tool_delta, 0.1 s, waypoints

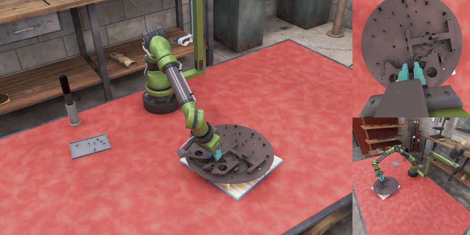R 81 844 932, 30 91 29, 69 1 -73, 17. Camera 917, -4 59 81, 100 6 0

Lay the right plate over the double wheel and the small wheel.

R499500502500500500483
